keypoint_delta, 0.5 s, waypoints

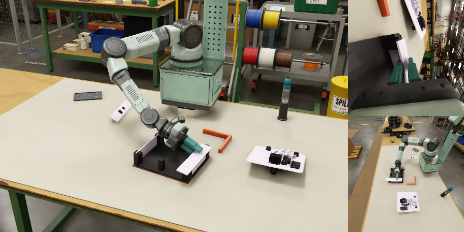R 92 767 1229, 81 40 -43, 35 -92 -19, 15. Camera 829, 0 45 89, 100 0 0

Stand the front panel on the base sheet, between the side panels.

R500499500505486497494514503
